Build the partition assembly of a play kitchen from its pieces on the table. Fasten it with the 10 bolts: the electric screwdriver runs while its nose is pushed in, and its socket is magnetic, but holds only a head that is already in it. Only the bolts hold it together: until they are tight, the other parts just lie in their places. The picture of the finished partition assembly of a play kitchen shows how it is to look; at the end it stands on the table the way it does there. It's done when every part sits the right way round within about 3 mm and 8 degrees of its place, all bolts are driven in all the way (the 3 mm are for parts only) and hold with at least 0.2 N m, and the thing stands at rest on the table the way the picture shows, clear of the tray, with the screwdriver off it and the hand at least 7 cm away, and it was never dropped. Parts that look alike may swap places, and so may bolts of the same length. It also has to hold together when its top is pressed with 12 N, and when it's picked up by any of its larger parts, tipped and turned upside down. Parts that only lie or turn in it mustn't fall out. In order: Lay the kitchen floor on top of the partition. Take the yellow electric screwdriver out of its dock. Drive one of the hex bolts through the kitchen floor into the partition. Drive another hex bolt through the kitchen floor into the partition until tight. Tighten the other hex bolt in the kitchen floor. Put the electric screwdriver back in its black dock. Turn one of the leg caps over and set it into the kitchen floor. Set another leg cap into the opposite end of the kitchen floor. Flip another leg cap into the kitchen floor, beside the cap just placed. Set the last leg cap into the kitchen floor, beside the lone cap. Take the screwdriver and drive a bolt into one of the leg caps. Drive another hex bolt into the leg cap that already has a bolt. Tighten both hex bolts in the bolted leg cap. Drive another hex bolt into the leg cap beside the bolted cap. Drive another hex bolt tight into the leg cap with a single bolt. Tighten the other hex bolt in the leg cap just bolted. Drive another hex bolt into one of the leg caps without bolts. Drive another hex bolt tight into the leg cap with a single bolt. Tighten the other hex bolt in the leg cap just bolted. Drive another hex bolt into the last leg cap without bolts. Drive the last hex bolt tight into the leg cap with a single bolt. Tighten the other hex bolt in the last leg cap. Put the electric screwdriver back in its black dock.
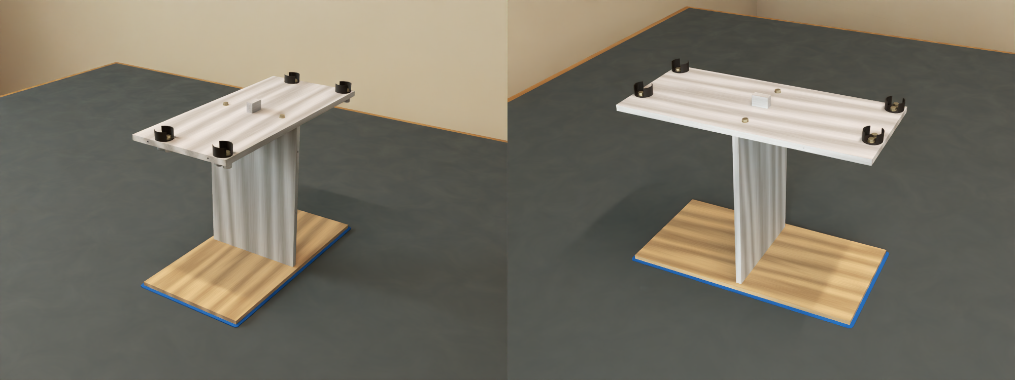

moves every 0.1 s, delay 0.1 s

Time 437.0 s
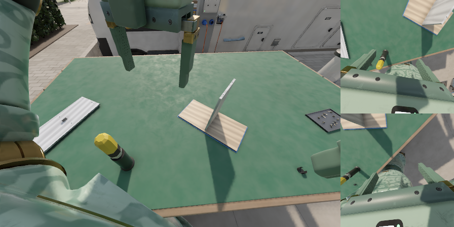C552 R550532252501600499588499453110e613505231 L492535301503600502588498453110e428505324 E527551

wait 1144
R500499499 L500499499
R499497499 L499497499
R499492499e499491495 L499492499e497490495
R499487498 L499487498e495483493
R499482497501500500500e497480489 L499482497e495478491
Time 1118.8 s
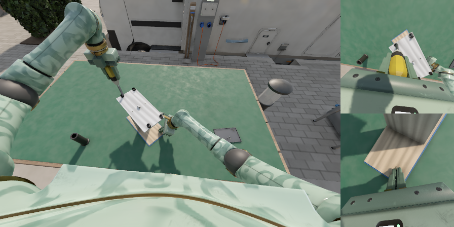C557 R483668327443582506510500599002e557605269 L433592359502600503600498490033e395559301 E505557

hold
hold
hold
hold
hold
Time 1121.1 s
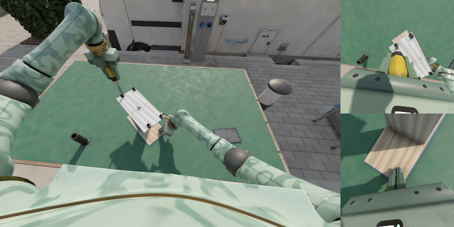C557 R483668327443582506510500599002e557605269 L433592359502600503600498490033e395559301 E505557

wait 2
L500498499
L499496499
L500492499
L500486499
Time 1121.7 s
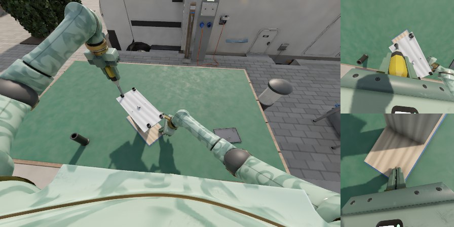C557 R483668327443582506510500599002e557605269 L433592359502600503600498490033e395559301 E505557

L506483497
L513482493500500499500
R501500499 L522485486500500498500
R502498499 L530490480499500497500
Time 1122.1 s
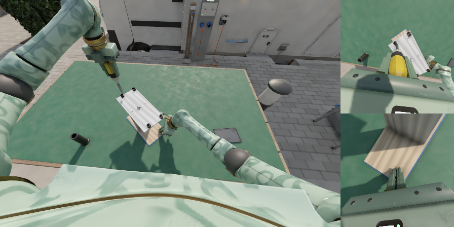C557 R483668327443582506510500599002e558605269 L436585357503600503600498490033e394553302 E505557

R506491499500500501500 L537493476499500496500
R510482498500500503500 L541493472500500496500e506499504
R515474495501500506500 L544492470500500496500
R517467492501500510500 L545492471499500496500
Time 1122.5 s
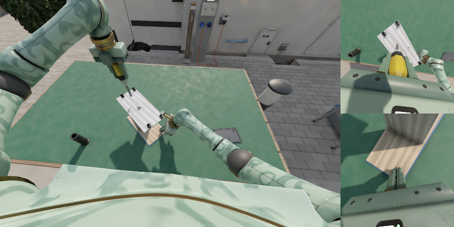C557 R486663327441581506511500599002e564606267 L452583347507600504599493490033e396552304 E505557

R518461490501500514500 L546492472499500495500
R517457488501499516500e532505479 L545493472499500495500e517500511
R517454487501499517500 L543493471499500496500
R518453488501500518500 L540492471499500496500
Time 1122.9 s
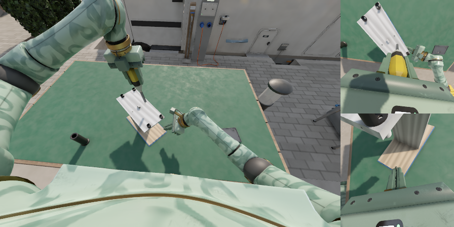C557 R493646323427568508511500599002e578608259 L471580336513599502599487491033e403550308 E505557

R519453490501500518500 L540491472500500496500
R520454490501499518500 L541492472500500495500e524500510
R520457491502499517500 L539493473500501496500
R517461491502500516500 L536493476499501496500
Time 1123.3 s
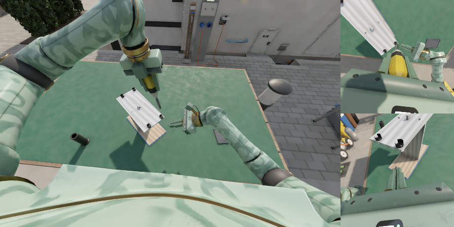C557 R502628318413548509511501599002e589607252 L487578324519598502598481491032e413549313 E505557

R513470493501500513500 L529494482499500497500
R509479496500500509500 L520496488
R505488498500500505500 L510498494500500499500
R501494499
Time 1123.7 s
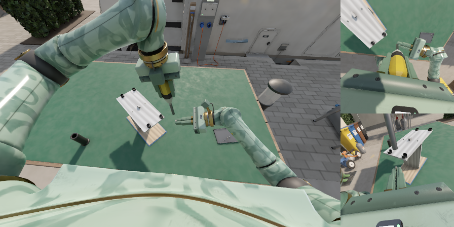C557 R506618316407535510511501599002e593606248 L498576318522598501597478491033e419548315 E505557

hold
hold
hold
hold
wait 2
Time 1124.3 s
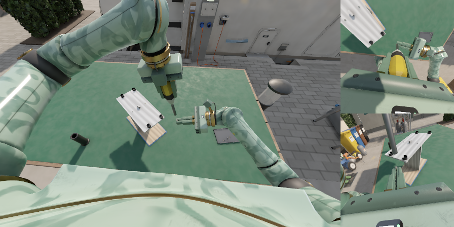C557 R507616316406533510511501599002e594606248 L499576317522597501597478490033e420548315 E505557

hold
hold
hold
L500499499500500499500
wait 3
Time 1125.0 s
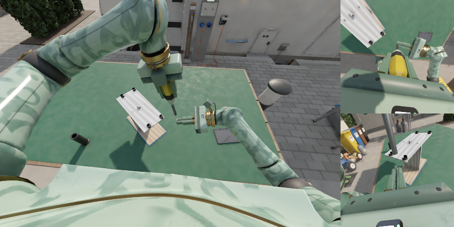C557 R507616316406533510511501599002e594606248 L499576317523597501597477490033e419548315 E505557

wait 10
L500501499e502505500
L500504498
L501508497
L503510497
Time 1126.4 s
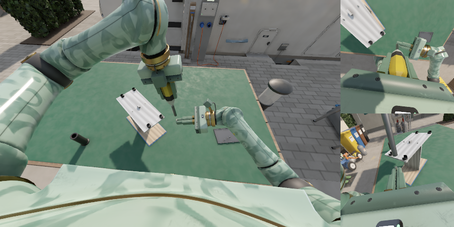C557 R507616316406533510511501599002e594606248 L499578317523597502597477490033e420551315 E505557

L503511496
L503510496
L502507497
L501504498
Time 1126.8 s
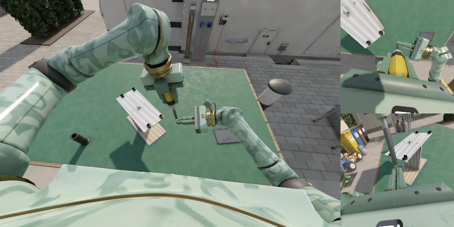C557 R507616316406533510511501599002e594606248 L500583316523597501597477490033e420554314 E505557

L501503498
L500503498
L500503499
L500502500
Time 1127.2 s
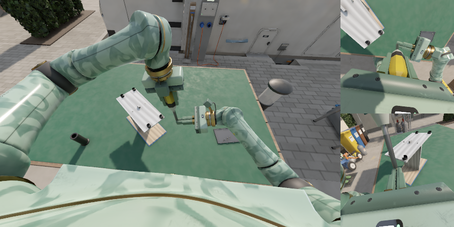C557 R507616316406534510511501599002e594606248 L500584315523597501597477490033e420555314 E505557

R500498500 L501502501
L501503500
L501503500
L502504499
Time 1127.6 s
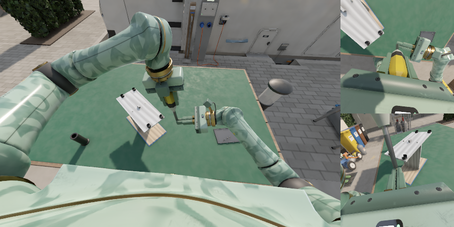C557 R507616316406534510511501599002e594606248 L500585316523597501597477490033e421556314 E505557

L502504499
L501504499
L500503499
L499503499
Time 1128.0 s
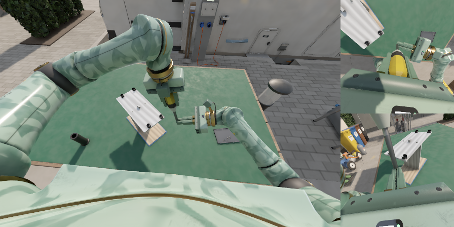C557 R507616316407534510511501599002e594606248 L501586316523597501597478490033e421556314 E505557

hold
L499502499
L500502499
L501502499
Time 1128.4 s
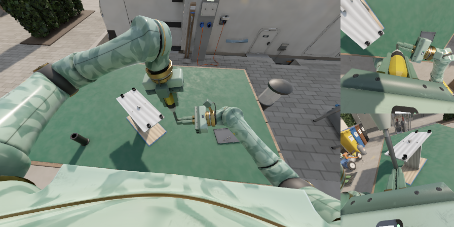C557 R507616316406534510511501599002e594606248 L500586316523597502597477491033e420557314 E505557

L501500499
L501497499
L501497499e502502500
hold
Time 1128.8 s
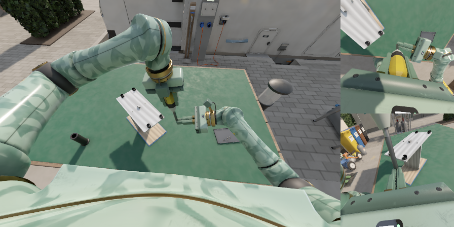C557 R507616316406534510511501599002e594606248 L500585316522597502597478490033e421556314 E505557

hold
hold
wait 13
R499500499500500500514
R499500499500500500508
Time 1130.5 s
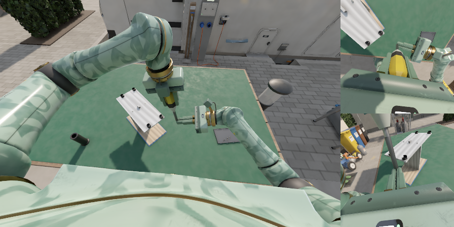C557 R507616316406534510511501599002e594606248 L500585316522597502597478490033e421556314 E505557

L500499499
hold
R501500499500500500497
L500499500
hold
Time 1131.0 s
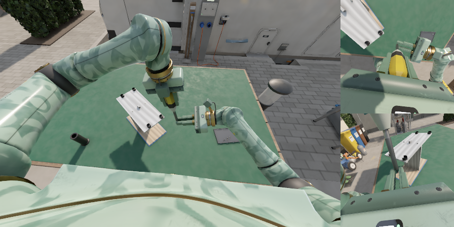C557 R507616316406533510511501599011e594606248 L501585315523597501597477490033e421557314 E505557

R500500500
L499498499
hold
hold
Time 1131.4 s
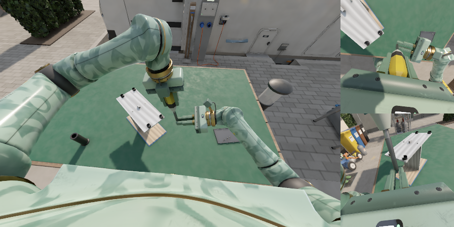C557 R507616316406533510511501599010e594606248 L501585316523597501597477490033e421557314 E505557

L499497499
R501500500 L498496499
R505499500 L497493500
R510498500 L494489502500500501500
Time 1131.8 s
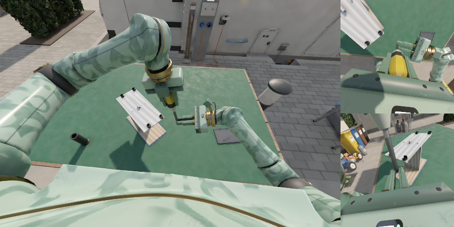C557 R507616316406533509510501599007e594606248 L500585315524597502597477490033e421557314 E505557

R516497499498501499504 L487487507500500502500
R522500499494502496500e514493497 L479488513500500502500
R527505499489504493500 L469493520500500502500
R531512499485507490500 L461498526500500503500e473499491
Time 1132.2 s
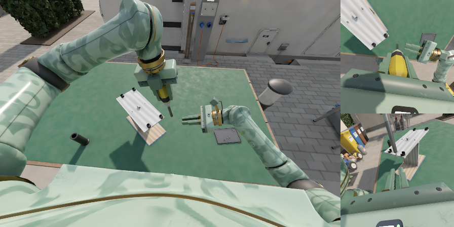C557 R515616316408537510513506599010e598604247 L493580319521598502597479490033e416552314 E505557

R534519500481509487500 L457500528501500504500
R536523500478511485500 L456500529501500505500
R537525499478513484500 L455499530501500504500e477498489
R536525499479515484500 L454499531500500504500
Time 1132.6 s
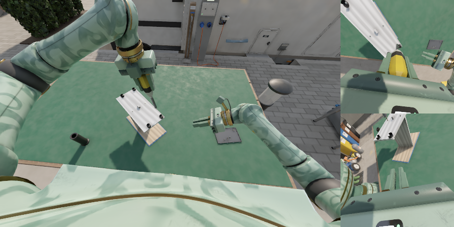C557 R531625316420560509534532589010e610595248 L473580333515599502598485490033e403551308 E505557

R536524500480516484500 L453501531500499504500
R537523502480517484500 L453502531501499505500
R539522501482518483500 L454502530501500505500e489502492
R540521499483519483500 L455501530501500505500
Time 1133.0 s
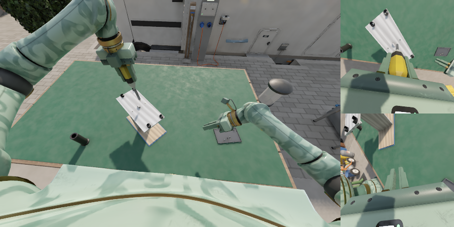C557 R547635316438579507562543566010e616588249 L454581346509600502599491490033e396551304 E505557

R540520497485520483500 L456501529501500504500
R539520497486521483500 L458502528501500504500
R538519499487522483500 L464503524501500504500
R537519500488523483500 L472505519501500503500e499498500
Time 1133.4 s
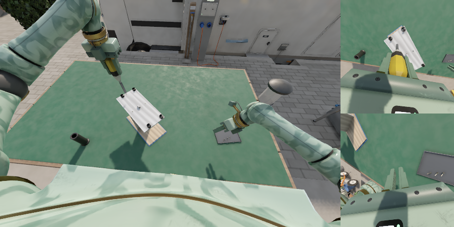C557 R562643316458591505585537538010e619584250 L438582357505600503599496490033e394551303 E505557

R537520500490524483500 L483505511501500502500
R538521499492524483500 L491503505
R537520500494523483500 L497501501
R535519500495521484500e496505502
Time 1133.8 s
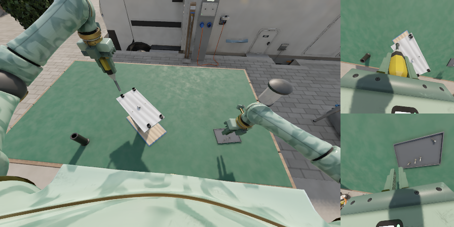C557 R578651316483598502598517502010e620583251 L431584361502600503600498490033e394551302 E505557

R528518500497518487500
R521516499498513490500
R512512499499507494500
R505508500500503497500
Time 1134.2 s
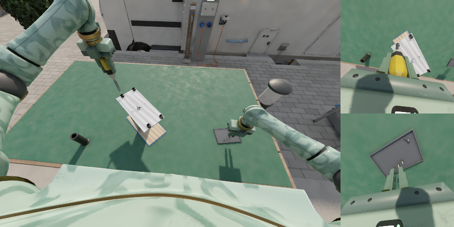C557 R588658315500600499598500479010e618584252 L431584361502600503600498490033e394551302 E505557

hold
R500501499
R500500499500500500500
hold
R500499500
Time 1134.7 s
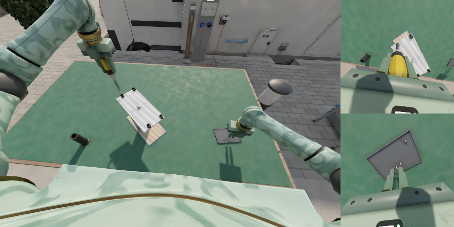C557 R589660316501600499597499477010e617585252 L431584361502600503600498490033e394551302 E505557

L500499500
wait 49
R500500499500500500490
R500504499 L500500497
R500510497 L501503494
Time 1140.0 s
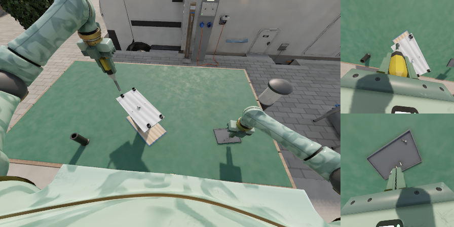C557 R589660316501600499597499477000e617585252 L431585361502600503600498490033e394551302 E505557

R499514497 L500507491
R499516497 L499509491
R499513498 L499508493
R500508498 L499505496
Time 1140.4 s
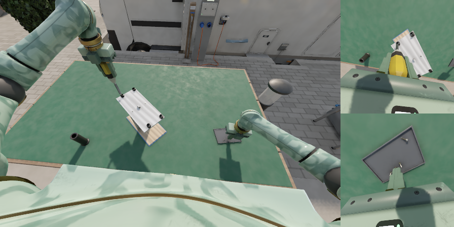C557 R589667315501600499597499477000e615588252 L431589358502600504600498490033e391554300 E505557

R501504499 L500502498
R500503499 L500501499
R499501500
R499500502 L500500499
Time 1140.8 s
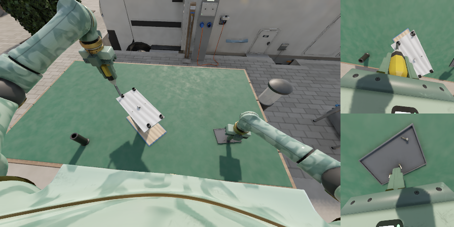C557 R589668314501600499597499477000e615589252 L431590357502600503600498490033e391554300 E505557

R499500504
R498500506 L499499500
R497501506 L499500500
R497501506
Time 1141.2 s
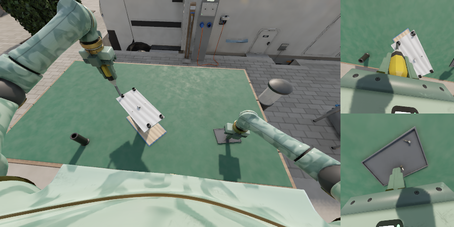C557 R588668317501600499597499477000e613589254 L431590357502600503600498490033e391554300 E505557

R497501506 L501500500
R497501506
R497501506
R497500506 L501501500500500500500
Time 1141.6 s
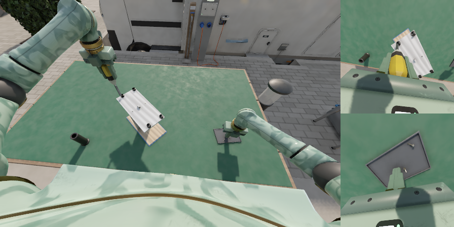C557 R587668319501600499597499477000e612590256 L431590358502600503600498490033e391554300 E505557

R498498504
R499495502500500500514 L500502500
R500489502500500500510
R501484503
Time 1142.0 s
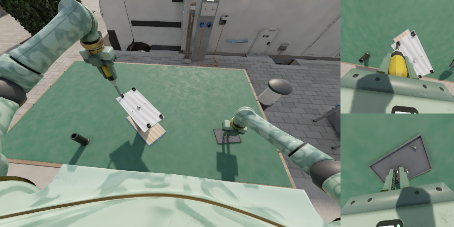C557 R586666321501600499597499477010e611590257 L431590358502600503600499490033e391554300 E505557

R502483502
R503485501
R502491501
hold
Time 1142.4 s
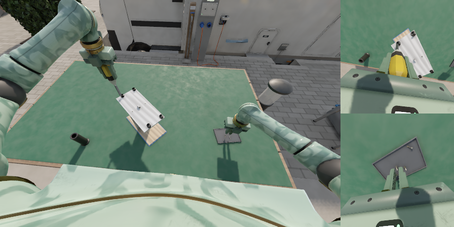C557 R587661321501600499597499477010e613587257 L431590358502600503600499490033e391554300 E505557

R500499500
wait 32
R499501499500500500503
R499504498 L501500499
R498508496500501500496 L501499499
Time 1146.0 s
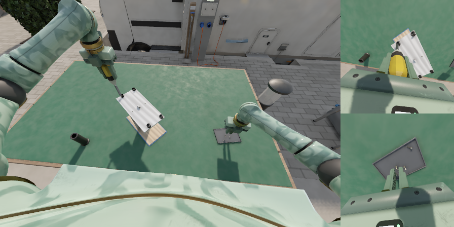C557 R587661321501600499597499477013e614587257 L431590358502600503600499490033e391554300 E505557

R497511492 L501498499
R496514491500501500500
R496514493
R498512496 L500499499
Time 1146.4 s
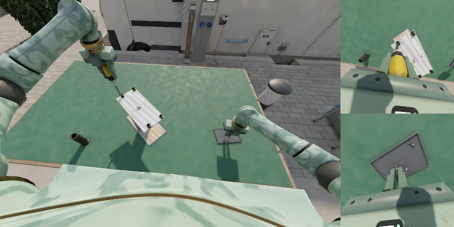C557 R586666318501600499597499476007e612590255 L431590357502600503600498490033e391554300 E505557

R500509498
R500506499 L500499500
R500504499
L500500500
